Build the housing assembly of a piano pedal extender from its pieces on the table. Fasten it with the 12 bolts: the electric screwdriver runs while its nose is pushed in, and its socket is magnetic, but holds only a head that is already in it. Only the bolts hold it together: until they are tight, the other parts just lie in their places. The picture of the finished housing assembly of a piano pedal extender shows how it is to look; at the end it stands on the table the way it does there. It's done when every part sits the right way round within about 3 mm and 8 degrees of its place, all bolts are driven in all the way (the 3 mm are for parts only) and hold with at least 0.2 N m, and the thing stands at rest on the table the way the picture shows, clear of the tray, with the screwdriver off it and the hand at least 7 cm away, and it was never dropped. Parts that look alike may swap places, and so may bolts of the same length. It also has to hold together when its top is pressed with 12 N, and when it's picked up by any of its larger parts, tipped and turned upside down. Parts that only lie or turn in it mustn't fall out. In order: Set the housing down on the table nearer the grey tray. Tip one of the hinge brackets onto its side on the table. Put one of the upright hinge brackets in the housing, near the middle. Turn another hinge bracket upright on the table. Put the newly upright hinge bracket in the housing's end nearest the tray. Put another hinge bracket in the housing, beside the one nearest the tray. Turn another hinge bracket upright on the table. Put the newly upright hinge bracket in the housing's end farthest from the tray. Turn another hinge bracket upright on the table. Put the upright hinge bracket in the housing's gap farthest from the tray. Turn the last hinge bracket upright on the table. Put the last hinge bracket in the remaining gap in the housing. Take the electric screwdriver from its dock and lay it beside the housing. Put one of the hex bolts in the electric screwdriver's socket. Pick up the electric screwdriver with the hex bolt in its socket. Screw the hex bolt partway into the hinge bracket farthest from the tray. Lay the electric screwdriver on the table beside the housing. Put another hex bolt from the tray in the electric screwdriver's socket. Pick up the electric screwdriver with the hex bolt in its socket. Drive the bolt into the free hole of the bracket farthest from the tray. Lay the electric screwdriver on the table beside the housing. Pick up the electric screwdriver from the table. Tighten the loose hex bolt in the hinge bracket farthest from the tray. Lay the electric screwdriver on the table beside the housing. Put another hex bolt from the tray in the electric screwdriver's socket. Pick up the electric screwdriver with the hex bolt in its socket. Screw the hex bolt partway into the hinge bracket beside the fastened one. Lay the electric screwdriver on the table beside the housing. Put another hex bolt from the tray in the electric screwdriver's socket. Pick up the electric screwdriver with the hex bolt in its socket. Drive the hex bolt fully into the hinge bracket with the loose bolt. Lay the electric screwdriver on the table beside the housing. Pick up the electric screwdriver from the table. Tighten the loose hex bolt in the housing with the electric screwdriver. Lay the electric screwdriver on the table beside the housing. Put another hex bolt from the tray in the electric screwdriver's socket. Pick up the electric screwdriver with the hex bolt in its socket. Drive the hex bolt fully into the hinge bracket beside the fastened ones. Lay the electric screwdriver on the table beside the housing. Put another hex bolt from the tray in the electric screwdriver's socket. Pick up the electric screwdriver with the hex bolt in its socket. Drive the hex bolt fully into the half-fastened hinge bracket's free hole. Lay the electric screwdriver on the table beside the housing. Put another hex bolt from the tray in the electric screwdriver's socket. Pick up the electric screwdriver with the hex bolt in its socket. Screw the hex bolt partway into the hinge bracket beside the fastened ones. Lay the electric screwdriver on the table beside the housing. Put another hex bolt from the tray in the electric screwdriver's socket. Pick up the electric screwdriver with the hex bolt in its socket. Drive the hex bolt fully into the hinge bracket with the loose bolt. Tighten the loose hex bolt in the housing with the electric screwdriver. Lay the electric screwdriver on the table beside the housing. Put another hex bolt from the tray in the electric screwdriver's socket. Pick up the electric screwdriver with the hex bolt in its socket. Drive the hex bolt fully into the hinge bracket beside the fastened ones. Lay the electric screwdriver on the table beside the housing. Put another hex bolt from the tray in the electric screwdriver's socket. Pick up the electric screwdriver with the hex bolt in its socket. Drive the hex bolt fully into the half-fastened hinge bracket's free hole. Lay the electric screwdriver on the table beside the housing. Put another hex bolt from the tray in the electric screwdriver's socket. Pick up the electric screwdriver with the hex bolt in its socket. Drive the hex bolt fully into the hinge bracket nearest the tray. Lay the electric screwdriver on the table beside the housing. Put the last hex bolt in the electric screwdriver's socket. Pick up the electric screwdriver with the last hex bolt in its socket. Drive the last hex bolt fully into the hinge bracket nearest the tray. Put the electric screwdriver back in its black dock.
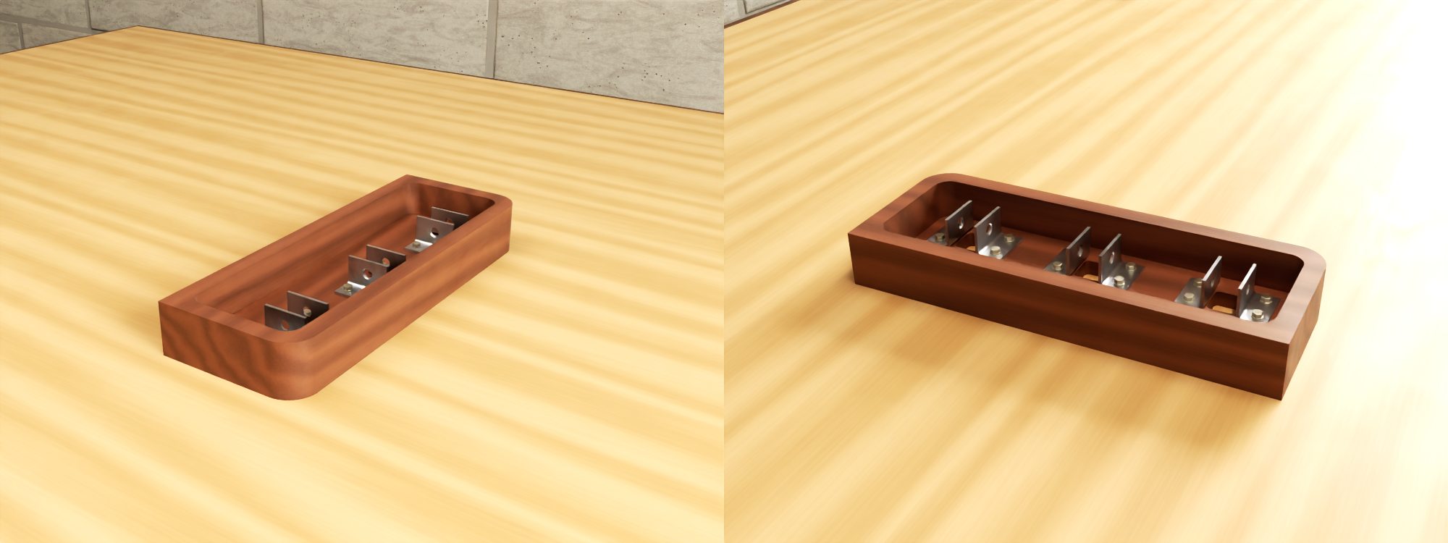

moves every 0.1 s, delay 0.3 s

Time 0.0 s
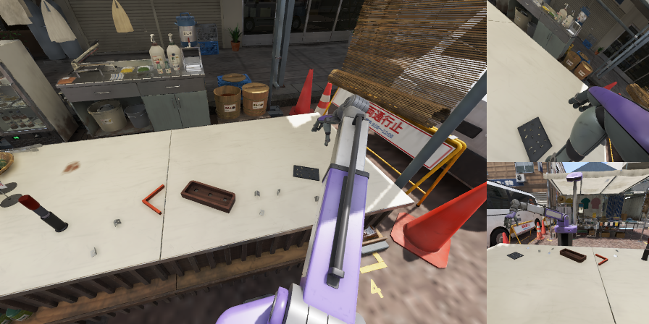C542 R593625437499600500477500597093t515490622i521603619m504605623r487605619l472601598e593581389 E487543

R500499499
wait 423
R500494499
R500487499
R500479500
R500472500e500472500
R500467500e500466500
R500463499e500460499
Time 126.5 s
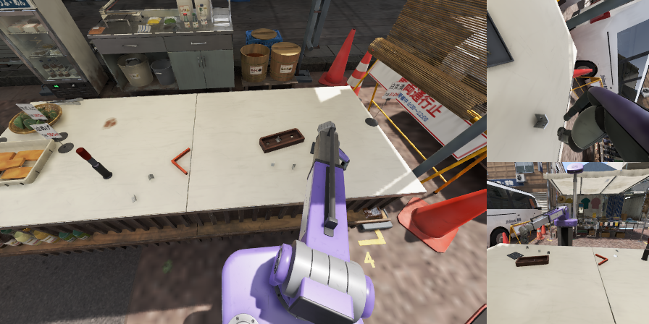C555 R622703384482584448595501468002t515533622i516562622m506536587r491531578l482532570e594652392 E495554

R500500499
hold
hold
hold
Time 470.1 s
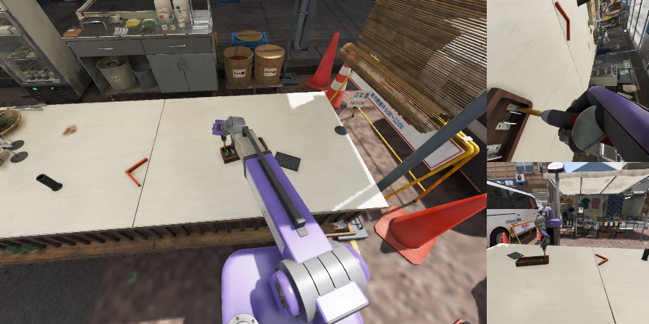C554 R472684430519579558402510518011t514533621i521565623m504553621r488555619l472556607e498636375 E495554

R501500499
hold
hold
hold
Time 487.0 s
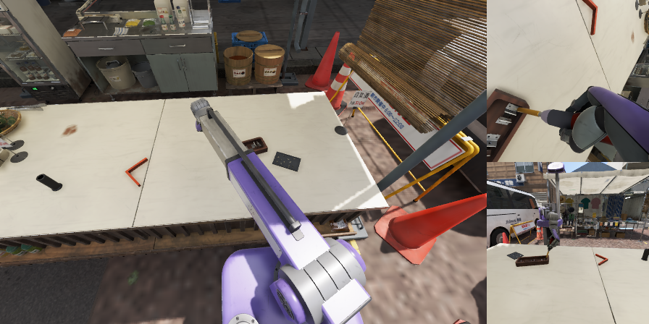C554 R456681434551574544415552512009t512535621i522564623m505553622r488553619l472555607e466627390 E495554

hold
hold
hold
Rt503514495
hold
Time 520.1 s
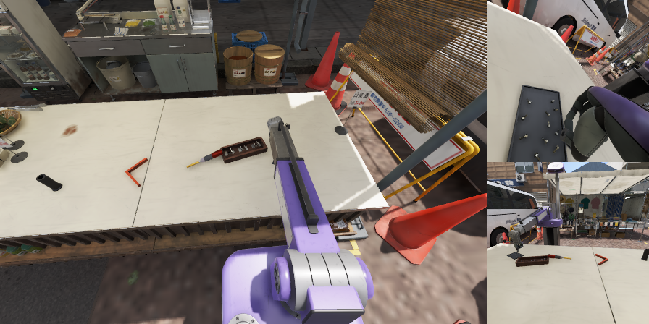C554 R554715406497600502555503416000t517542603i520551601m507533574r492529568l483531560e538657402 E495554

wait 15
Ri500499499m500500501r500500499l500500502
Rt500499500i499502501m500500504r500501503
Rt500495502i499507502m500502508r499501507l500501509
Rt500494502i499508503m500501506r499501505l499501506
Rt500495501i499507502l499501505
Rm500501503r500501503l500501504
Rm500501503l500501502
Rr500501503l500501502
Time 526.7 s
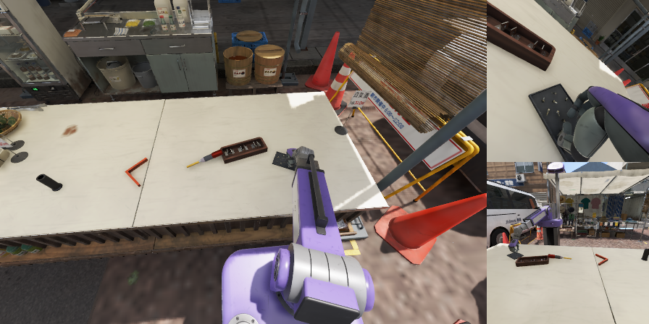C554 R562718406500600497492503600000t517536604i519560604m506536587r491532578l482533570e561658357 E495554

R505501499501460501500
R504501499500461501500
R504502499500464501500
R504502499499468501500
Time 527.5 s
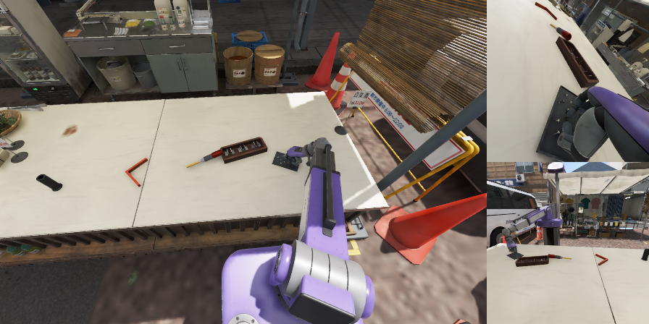C554 R565719406500600500413500550000t517536604i519560604m506536587r491532578l482533570e581661372 E495554

hold
hold
hold
hold
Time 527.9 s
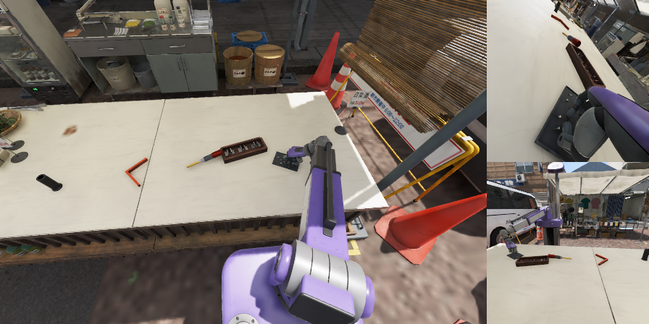C554 R566721407499600500408499539000t517536604i519560604m506536587r491532578l482533570e584663377 E495554

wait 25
R500500498
R497501495
R495502491
R492503488
R493503488
R495505492
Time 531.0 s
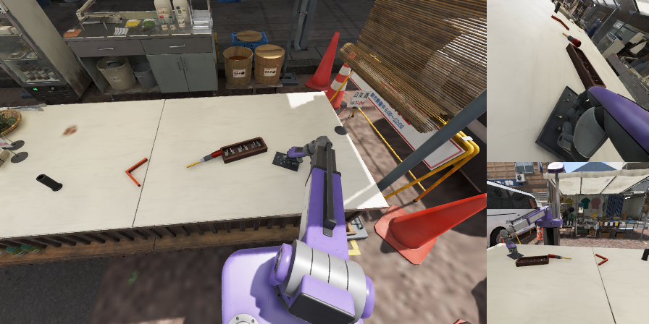C554 R566721406499600500408499539000t517536604i519560604m506536587r491532578l482533570e584663376 E495554

R498506497
R500506500
R500504500
hold
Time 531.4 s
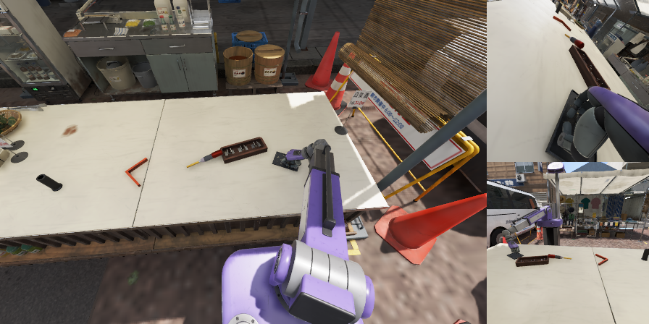C554 R563723402499600500408499539000t517536604i519560604m506536587r491532578l482533570e582664373 E495554

hold
hold
hold
hold
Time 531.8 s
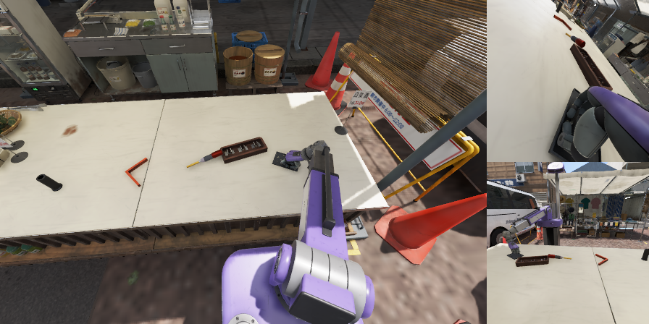C554 R563725402499600500408499539000t517536604i519560604m506536587r491532578l482533570e582666373 E495554

hold
hold
hold
hold
R500501499
Ri499499500
hold
R501501500
hold
hold
Ri499501501
hold
hold
Rt500499500
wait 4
R500500500
R500498500i499502502
hold
R499499501
R499501501
R500502501t500501500i500499499
R500502500i500498499
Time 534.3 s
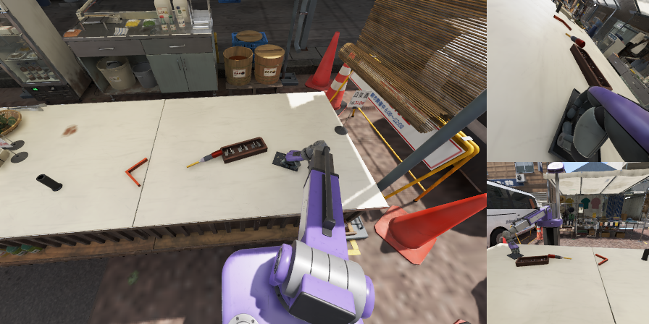C554 R563724402499600500408499539000t517536604i518560605m506536587r491532578l482533570e582665373 E495554

Rt501504498i501495497m500499497r500499497l501499498
Rt501506497i501494497m501498496r500499496l502499496
Rt501506497i501494497m501498496r500499496
R500500499t500505498m500498496r500499496l502500496
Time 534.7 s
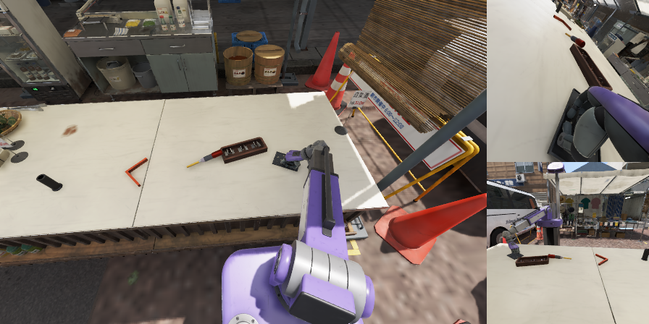C554 R563725403499600500408499539000t517536604i519559604m506536587r491532578l482533570e582666373 E495554

R500500499t500504499i501497499m500498496r500499496l501499496
Rm500499496r500499496
Rt500504499i500496499m500499496r500499496l501499496
Ri500496498m500499496r500499496l501500496
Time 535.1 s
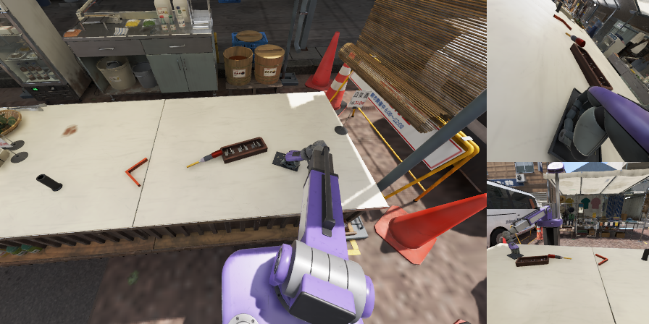C554 R563725403499600500408499539000t518541601i520554601m507534582r491531574l483531565e582666373 E495554

Rt500504498m500499496r500499496
R500501500m500499496r500499496l500500498
Rm500500496r500500496l500500498
Rr500500496
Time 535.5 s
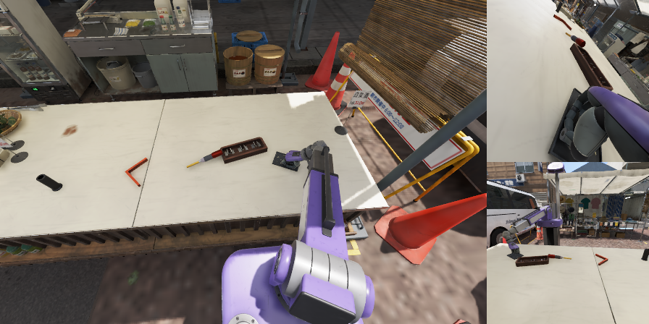C554 R563725403499600500408499539000t518542602i520553602m507532577r492529570l484530560e581666373 E495554

Rm500500497r500500496
R501499500i501497498m500501498
R501496500t500503499m500501498
R502492501i500498499
R502488503t500502499i500498499r500501498
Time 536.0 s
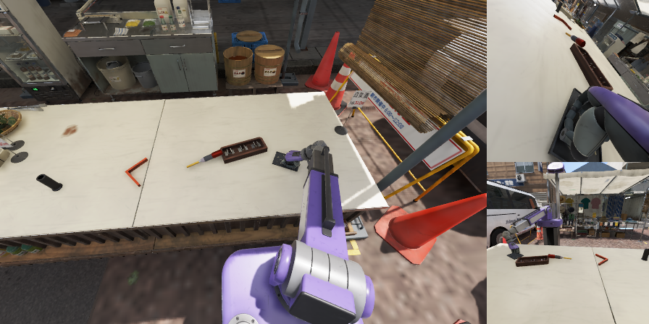C554 R563725403499600500408499539000t518542602i520553602m507532572r492529565l483531557e581666373 E495554

R504487505m500500501r500501499l501500502
R506490507m500500502
R506494506l500500503
Rt500501499m500500502r499500500
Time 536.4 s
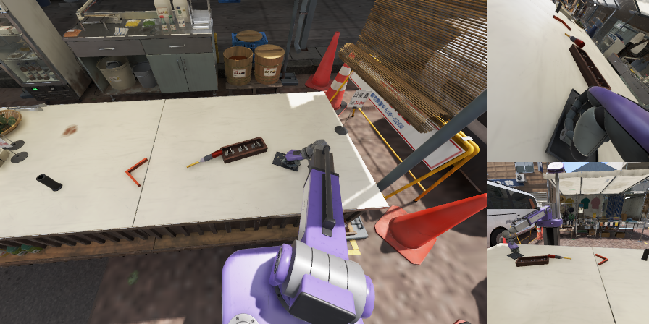C554 R563723403499600500408499539000t518542603i520554602m507533570r492529565l483531556e582664374 E495554

Rm500500502
Rt500502499l501500502
hold
hold
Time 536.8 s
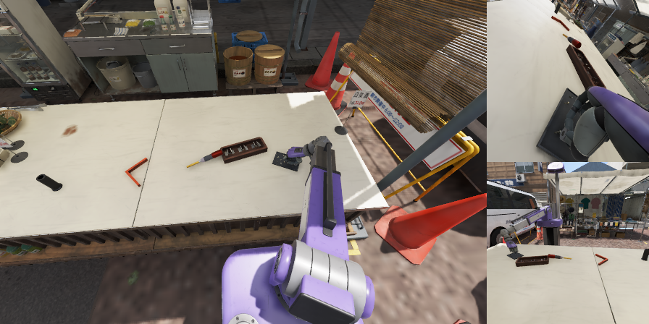C554 R565720406499600500408499539000t518542603i520554602m507533572r492529565l483531558e583662376 E495554

Rm500500501r500501500l501501502
R498497500
R493491499500501500500
R482485498500503500500r500500499
R467483497501504500500
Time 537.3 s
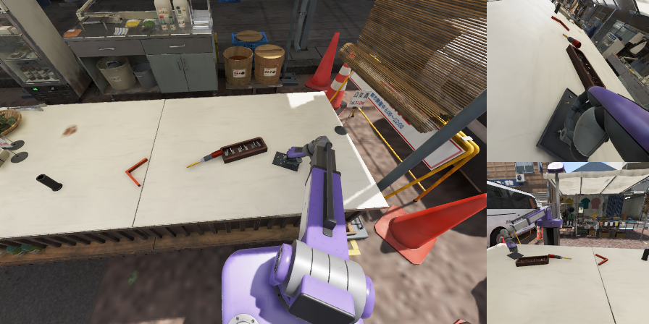C554 R565720406499600500408499539000t518542603i520554602m507532574r492529567l483531559e583662376 E495554

R454485497501505500500
R447487498501507501500
R443489498501508501500
R442492497501508501500
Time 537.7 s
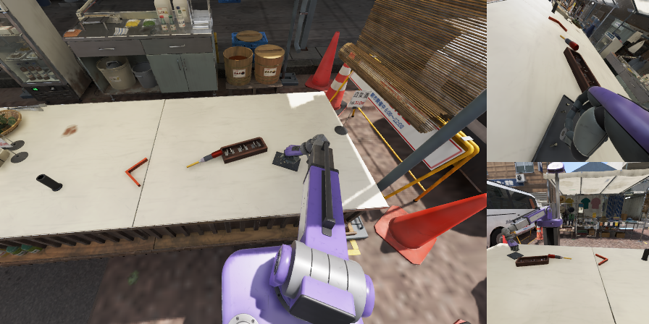C554 R559716405499600500409499542000t518542603i520554602m507532574r492530568l483531560e578658374 E495554

R443495496502509501500
R445496496502510501500
R446497495502510501500
R445498495502510501500
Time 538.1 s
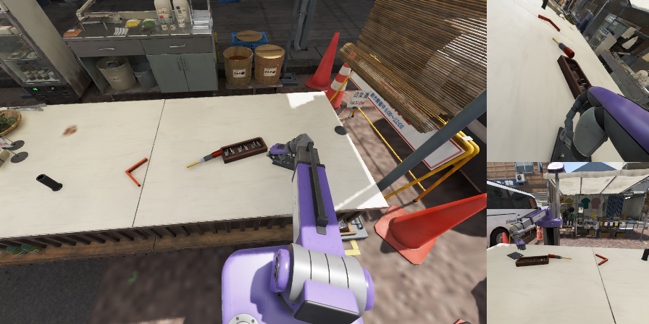C554 R538712405499600500413499550000t518542603i520554602m507532574r492530568l483531560e559654370 E495554

R444498495502511501500
R442497494502511501500
R443497495502511501500
R443499497502511501500
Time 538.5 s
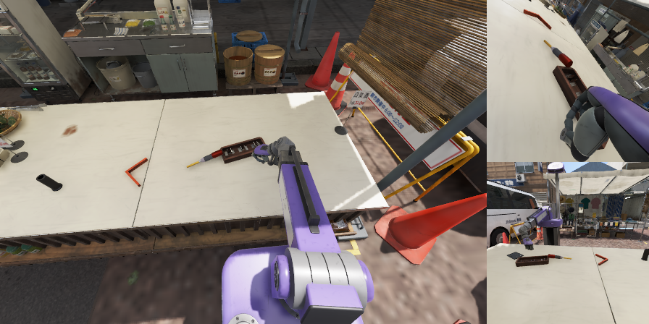C554 R517711403499600502421498561000t518542603i520554602m507532574r492530568l483531560e541653364 E495554

R443500498502512501500
R443500498502512500500
R443500496502512500500
R443500496502511500500
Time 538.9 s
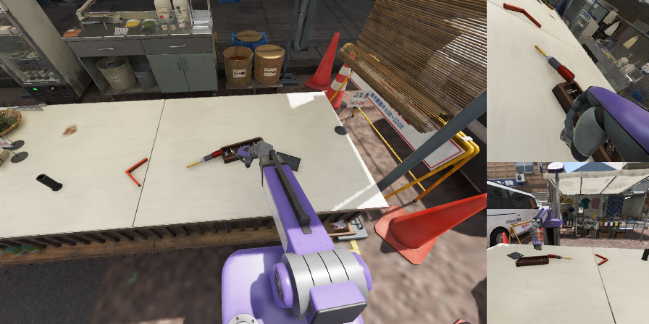C554 R495710402500600504431497572000t518542603i520554602m507532574r492530568l483531560e521653358 E495554

R443501496502511501500
R442502497502511501500
R443503497502511501500
R444503498502510500500
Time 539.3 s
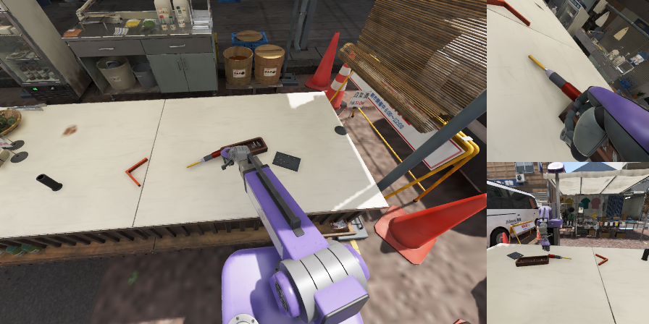C554 R474711401501600505443496582000t518542603i520554602m507532574r492530568l483531560e501654355 E495554

R445503498502510500500
R446505498501509500500
R446507498501509501500t501501500
R446508498501508501500
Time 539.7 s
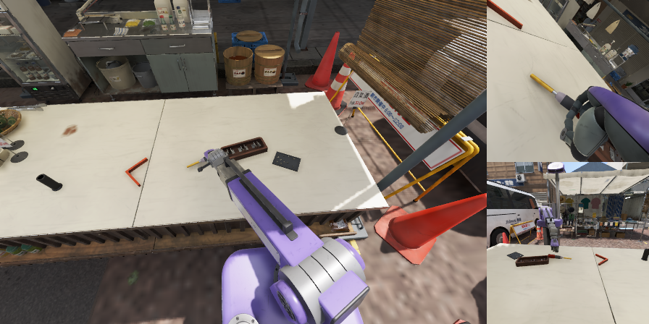C554 R452713400503600507455495589000t518543603i520554602m507532574r492530568l483531560e479656352 E495554

R449509497501507500500
R455510498501505500500t500502499
R464512499501504500500
R477516499501503500500
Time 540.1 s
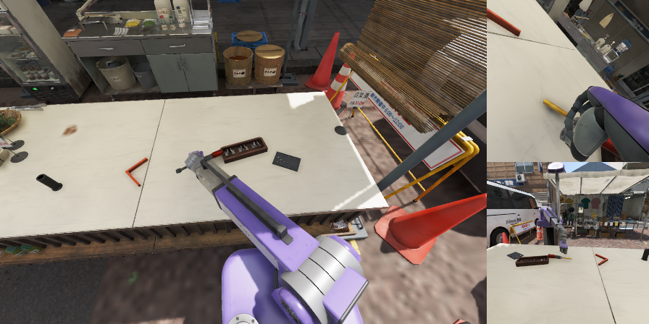C554 R431715399504600508466494594000t518542603i520553602m507532574r492530568l483531560e458659352 E495554

R488515498
R497509498i500499500
hold
hold
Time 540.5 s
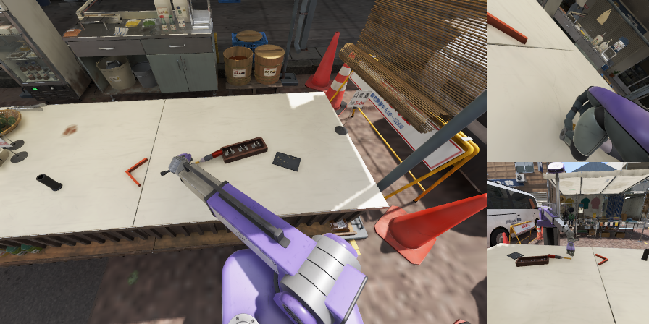C554 R417720399505599509472493596000t518542603i520553602m507532574r492530568l483531560e443664352 E495554

Ri500499499
hold
hold
hold
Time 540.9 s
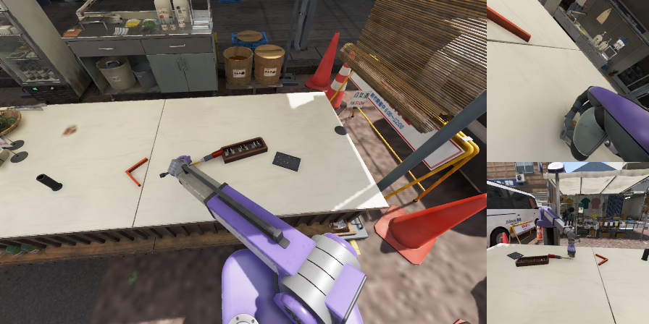C554 R416723398505599510472492596000t518543603i520553602m507532574r492530568l483531560e442666351 E495554

hold
hold
R501498500
R505493501499500500500t499500500i500500501m500501503r500500501l500500502
